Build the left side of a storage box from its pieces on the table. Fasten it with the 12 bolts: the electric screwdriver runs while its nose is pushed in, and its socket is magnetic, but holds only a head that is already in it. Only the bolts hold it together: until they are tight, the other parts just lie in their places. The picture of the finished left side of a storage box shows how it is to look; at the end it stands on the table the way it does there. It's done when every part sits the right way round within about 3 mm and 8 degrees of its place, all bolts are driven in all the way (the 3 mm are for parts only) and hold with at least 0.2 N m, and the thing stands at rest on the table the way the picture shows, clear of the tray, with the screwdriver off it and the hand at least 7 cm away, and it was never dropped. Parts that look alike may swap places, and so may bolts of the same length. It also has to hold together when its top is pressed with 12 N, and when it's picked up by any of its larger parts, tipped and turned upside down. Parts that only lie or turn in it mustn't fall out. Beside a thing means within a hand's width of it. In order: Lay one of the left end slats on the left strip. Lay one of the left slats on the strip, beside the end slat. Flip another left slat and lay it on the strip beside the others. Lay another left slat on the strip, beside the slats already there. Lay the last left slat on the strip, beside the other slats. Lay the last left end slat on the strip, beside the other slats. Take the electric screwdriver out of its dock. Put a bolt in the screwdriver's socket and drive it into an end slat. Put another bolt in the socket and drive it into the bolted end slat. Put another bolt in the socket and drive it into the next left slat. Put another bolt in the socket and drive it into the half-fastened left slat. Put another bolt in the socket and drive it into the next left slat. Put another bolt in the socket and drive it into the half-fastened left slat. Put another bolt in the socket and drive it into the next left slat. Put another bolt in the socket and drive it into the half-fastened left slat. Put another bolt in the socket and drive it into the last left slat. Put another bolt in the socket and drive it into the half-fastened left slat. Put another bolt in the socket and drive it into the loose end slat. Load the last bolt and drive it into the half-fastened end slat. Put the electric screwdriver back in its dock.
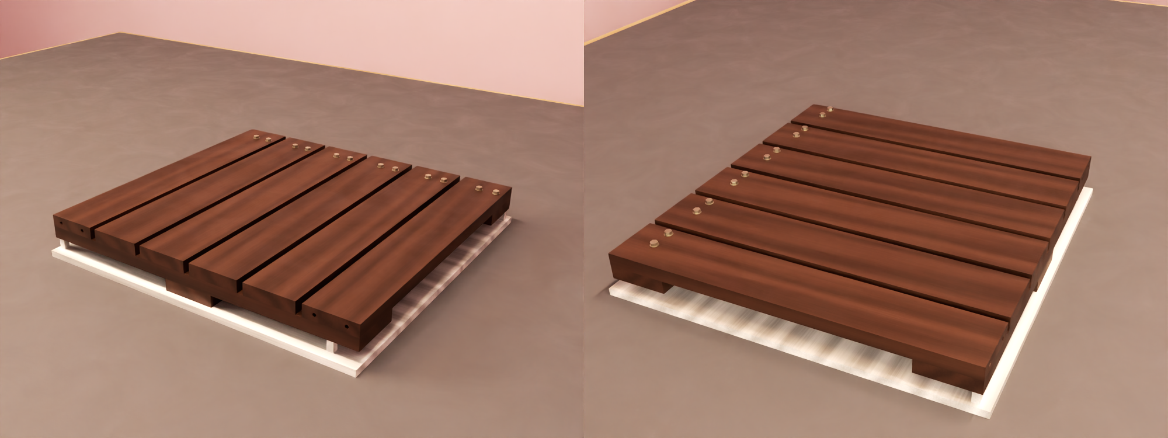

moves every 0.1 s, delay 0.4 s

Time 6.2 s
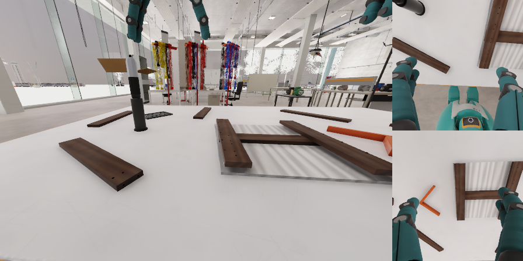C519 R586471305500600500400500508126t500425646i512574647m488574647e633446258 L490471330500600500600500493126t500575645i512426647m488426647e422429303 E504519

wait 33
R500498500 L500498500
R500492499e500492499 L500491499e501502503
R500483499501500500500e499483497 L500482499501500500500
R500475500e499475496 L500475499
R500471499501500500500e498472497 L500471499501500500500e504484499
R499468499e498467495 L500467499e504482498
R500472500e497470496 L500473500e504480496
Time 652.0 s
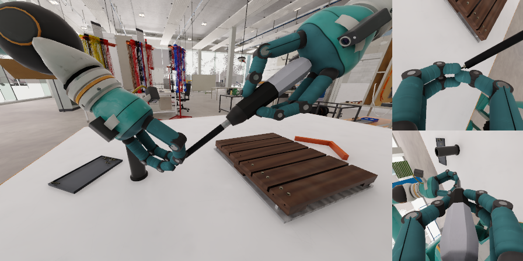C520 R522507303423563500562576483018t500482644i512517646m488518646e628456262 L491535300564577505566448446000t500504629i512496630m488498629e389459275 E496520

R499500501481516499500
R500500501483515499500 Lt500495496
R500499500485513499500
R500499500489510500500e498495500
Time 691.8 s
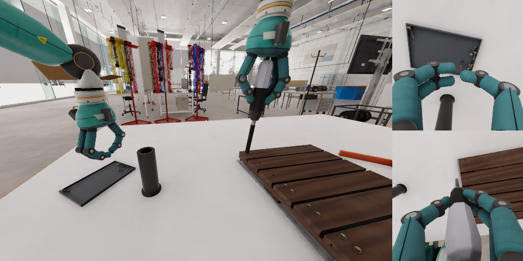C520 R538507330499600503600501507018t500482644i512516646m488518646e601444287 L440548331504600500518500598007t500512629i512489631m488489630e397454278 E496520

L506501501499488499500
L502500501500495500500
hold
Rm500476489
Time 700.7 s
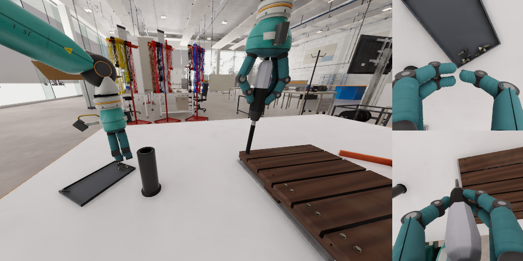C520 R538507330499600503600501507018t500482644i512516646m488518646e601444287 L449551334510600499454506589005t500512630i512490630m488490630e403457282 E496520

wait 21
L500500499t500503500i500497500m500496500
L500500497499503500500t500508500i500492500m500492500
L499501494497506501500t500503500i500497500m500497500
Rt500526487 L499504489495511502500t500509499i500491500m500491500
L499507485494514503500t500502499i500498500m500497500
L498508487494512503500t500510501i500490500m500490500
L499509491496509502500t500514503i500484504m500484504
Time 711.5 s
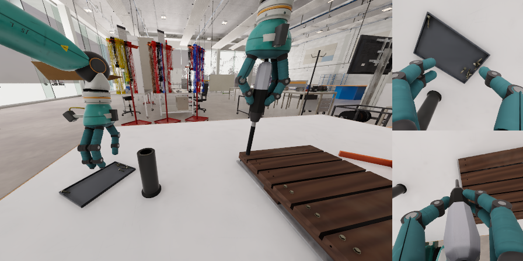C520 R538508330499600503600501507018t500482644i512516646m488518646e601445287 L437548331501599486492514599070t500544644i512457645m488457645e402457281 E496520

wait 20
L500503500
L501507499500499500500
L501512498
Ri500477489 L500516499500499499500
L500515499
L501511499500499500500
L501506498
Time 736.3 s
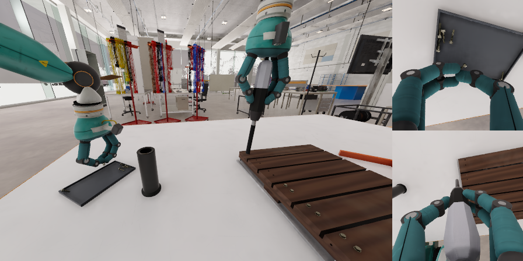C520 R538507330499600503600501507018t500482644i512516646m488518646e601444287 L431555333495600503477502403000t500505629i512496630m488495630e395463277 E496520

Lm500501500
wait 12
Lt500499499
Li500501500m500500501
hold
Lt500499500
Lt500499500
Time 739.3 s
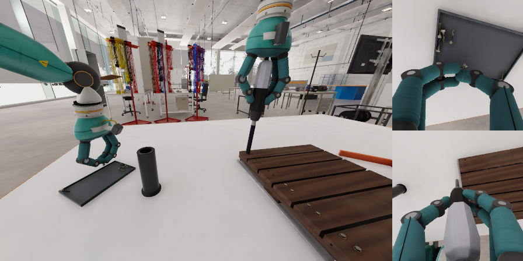C520 R538507330499600503600501507018t500482644i512516646m488518646e601445287 L431555333495600503477502403000t500505629i512496631m488496630e395463277 E496520

Lt500496497
hold
Lm500503498
Lt500495497
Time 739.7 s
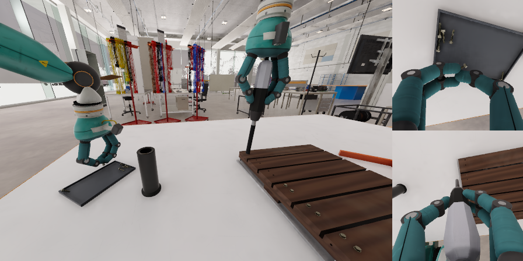C520 R538507330499600503600501507018t500482644i512516646m488518646e601445287 L431555333495600503477502403000t500505629i512496630m488497630e395463277 E496520

Li500505497
Lt500494496
hold
Lm500504498
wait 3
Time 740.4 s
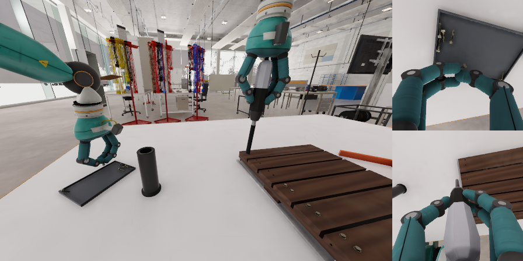C520 R538507330499600503600501507018t500482644i512516646m488518646e601445287 L431555333495600503477502403000t500505629i512496630m488497630e395463277 E496520

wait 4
R499499499500500501500 L500498499
R495498496500500503500 L501494497e500493499
R490497492500499506500 L503489494500498499500
R483496487499498511500 L507483490500495497500
R477496482499497515500 L512481483500489493500
R472495479499497519500 L516478475499480487500
R469496477499497521500 L520479468497472482500
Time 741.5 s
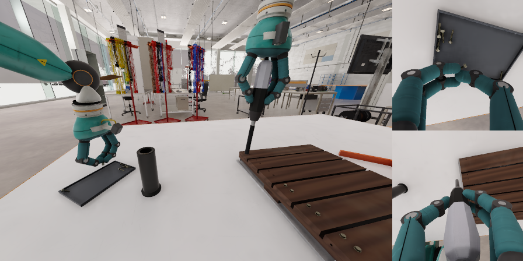C520 R537507329497600503600503507018t500482644i512516646m488518646e602445287 L431554333495600503477502403000t500505629i512496630m488497630e395462277 E496520

R468496476500497521500 L525482464494465477500
R468496477500497521500 L528485463490461474500e474496470
R468496477499497522500 L528486461486460473500
R468497476500497522500 L527486462484462474500
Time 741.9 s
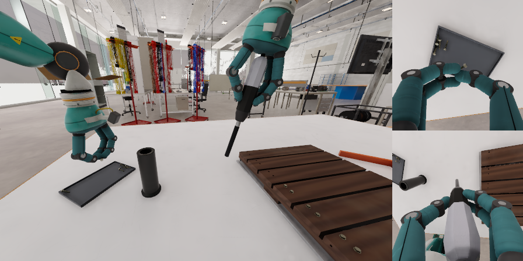C520 R527506322476597501596524511018t500482644i512516646m488518646e606447284 L436546326505600503494503400000t500505629i512496630m488498630e389457272 E496520

R469498477500497521500e507513496 L524488466484468477500m500503498
R470499479500498519500 L519491472485475481500
R473501484500498515500t500526488 L513494481489483486500
R478504488500499511500 L508498489493490491500
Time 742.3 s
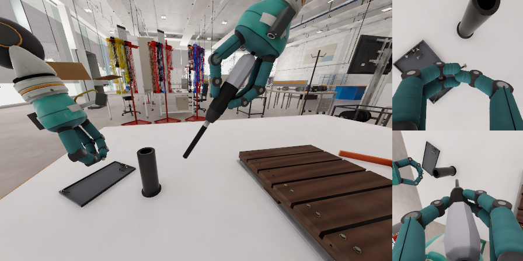C520 R512504312447585499584553515018t500482644i512516646m488518646e611453282 L449539310539592503546483413000t500504629i512496630m488497630e378455259 E496520

R483505494500499506500 L504498496497496496500
R489506497500499503500
R494505499500500501500
R497503500
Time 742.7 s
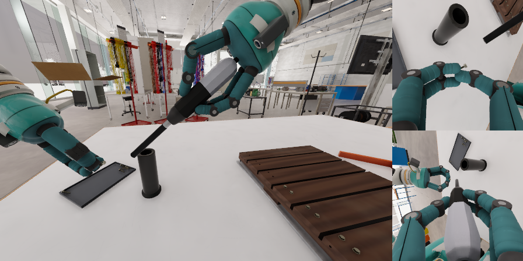C520 R499505303426567497566573518018t500482644i512516646m488518646e613459281 L458535297562579505566452442000t500504629i512496630m488497630e372457249 E496520

hold
hold
hold
hold
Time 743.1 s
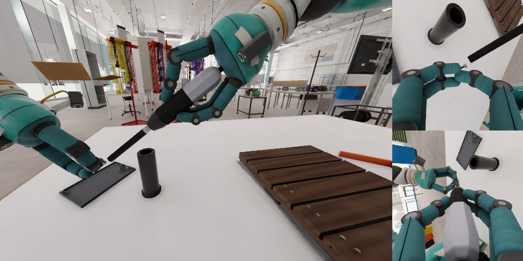C520 R493507301422562496561577518018t500482644i512516646m488518646e611463284 L459535296564577505566448446000t500504629i512496630m488497630e371457248 E496520

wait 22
Rt500527487
hold
hold
hold
hold
hold
hold
R501499499500500499500
hold
R501498498500500498500
R501498498500500498500
R501498499500500498500
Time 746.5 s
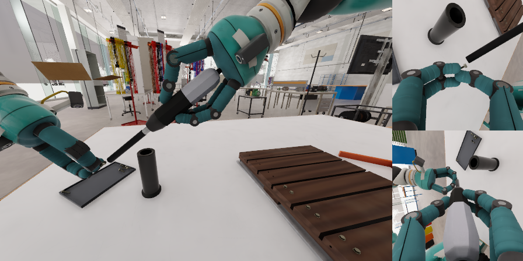C520 R493507301422563496561577518018t500482644i512516646m488518646e610463284 L459535296564577505566448446000t500504629i512496630m488497630e371457249 E496520

R501499499
hold
hold
hold
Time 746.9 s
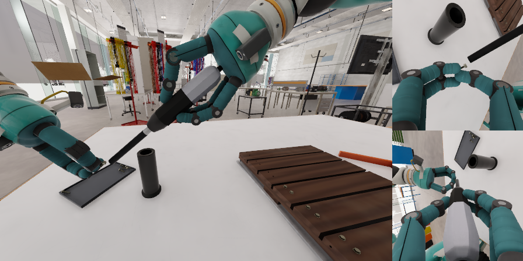C520 R493507301424565497563575518018t500482644i512516646m488518646e610461284 L459535296564577505566448446000t500504629i512496630m488497630e371457249 E496520

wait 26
R499499500
R497498500
R496497500
R496497499
R496497499
R497498499
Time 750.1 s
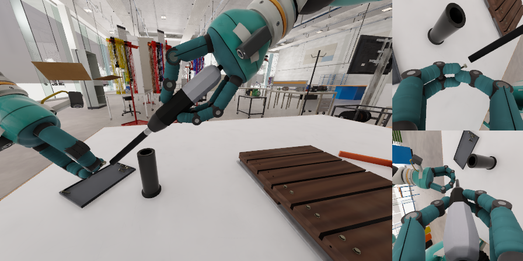C520 R493507300424565496564575518018t500482644i512516646m488518646e610461284 L459535296564577505566448446000t500504629i512496630m488497630e371457249 E496520

R498500500
R498501500
R498501500
R498501500498502499500
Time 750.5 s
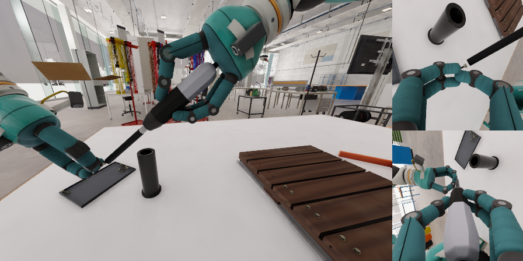C520 R491506300424565496564575518018t500482644i512516646m488518646e608460285 L459535296564577505566448446000t500504629i512496630m488497630e371457249 E496520

R499501500495505499500 L500499500
R499501499491508500500
R499501499487511500500 Lt500495497
R499500500483514499500 Lt500496497i500504498
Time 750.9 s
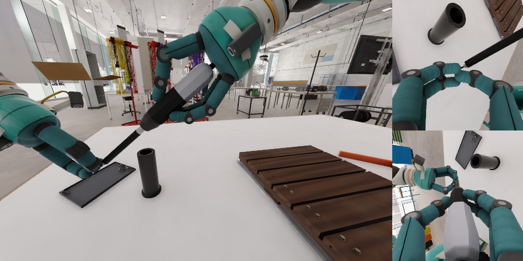C520 R490506300424565496564575518018t500482644i512516646m488518646e607461286 L459535296564577505566448446000t500504629i512496630m488497630e371457249 E496520

R499500500481515499500e497493502 Lm500503499
R499500500481516499500
R500500500480517498500
R500498500481516498500 L500498500500500500500
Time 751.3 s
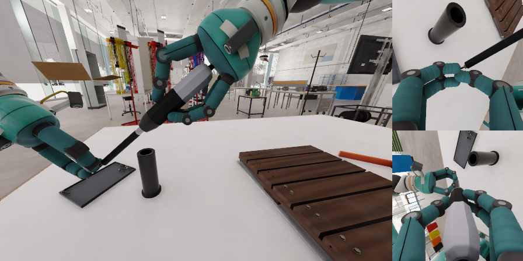C520 R490506300425566497566575501018t500482644i512516646m488518646e607460286 L458535296564577505566448446000t500504629i512496630m488497630e371457248 E496520

R500500500481516499500 Lt500497498m500502499
R500500500481517499500
R501500500481516499500
R501499500483514499500 Li500503498
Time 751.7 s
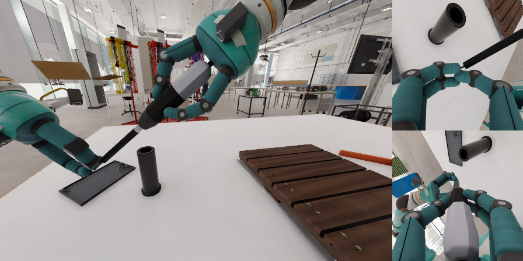C520 R490506304425566496563569464018t500482644i512516646m488518646e606457291 L458534301564577505566448446000t500504629i512496631m488497630e370457252 E496520

R501500500487511499500
R500500500491508500500
R500500500494505500500
R500499500
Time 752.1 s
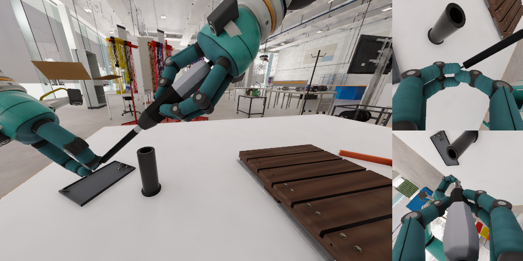C520 R490506304425566495551553433018t500482644i512516646m488518646e605455291 L458534300564577505566448446000t500504629i512496631m488497630e370457252 E496520

hold
hold
hold
hold
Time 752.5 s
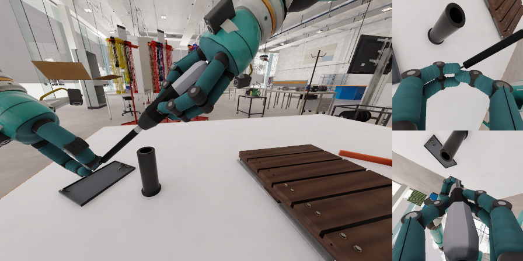C520 R490507304425566495542541419018t500482644i512516646m488518646e605455291 L458534300564577505566448446000t500504629i512496631m488497630e370457252 E496520

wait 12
L500501500t500497498
Lt500501499i500499499m500499500
Lt500505500i500496500m500495500
Lt500506500i500495500m500494500
Li500495500
Li500497500
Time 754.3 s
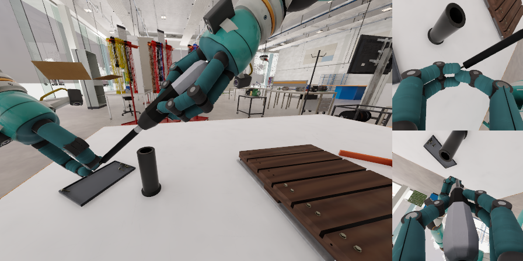C520 R490506304425566495542541419018t500482644i512516646m488518646e605455291 L458534301564577505566448446000t500504629i512496631m488497630e370457252 E496520

Lt500503500i500497500m500497500
hold
hold
hold
Lt500501500i500499500m500498500
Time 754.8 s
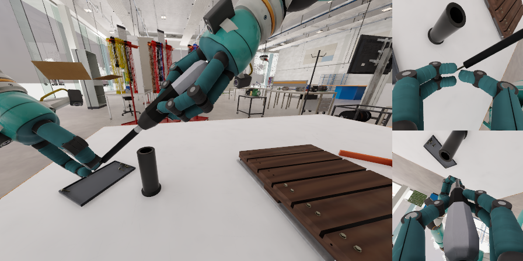C520 R490506304425566495542541419018t500482644i512516646m488518646e605455291 L458534300564577505566448446003t500511629i512490630m488491630e371457252 E496520

L499499500
R503498500 L498497500i500499500
R506495500 L496494500
R512493501502498498500m500478491 L494493501497497501500t500502500i500498500m500498500
R518492504505495495500 L493495504492491502500e502491500
R526493507508492491500 L494498509486483504500t500505500i500495500m500495500
R533494509511489487500 L495502513479475506500m500496500
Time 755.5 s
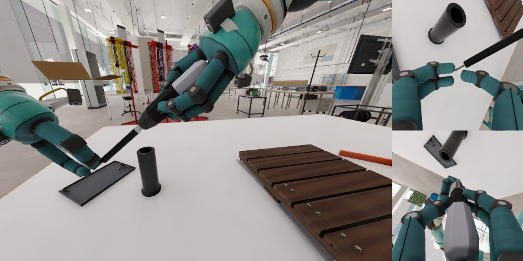C520 R490506304425566495542541419018t500482644i512516646m488518646e606454290 L458534301564577505566448446008t500513629i512488630m488487630e370457252 E496520

R538498510513486484500 L496509515473467508500t500507500i500492500m500493500
R539495512514483483500 L496508520472462510500i500494500
R539496512514481482500m500477490 L497509522472459511500t500507500i500493500m500494500e521489528
R539496511512481481500 L497511522474457512500t500506501i500494500m500494500
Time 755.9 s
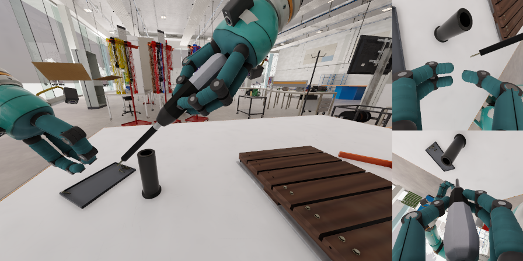C520 R498504302430571495550544425018t500482644i512516646m488518646e610452282 L455532299561579505574445462013t500516629i512486630m488485630e371454248 E496520

R539496512511480481500 L497511521476456512500t500506500i500494500m500494500
R540496513510479481500 L497511521477455513500t500507501i500493500m500493500e527489527
R540496512508479481500e498491498 L497511521479454513500
R539498511506479481500 L498511521482453514500t500507503i500493503m500493503
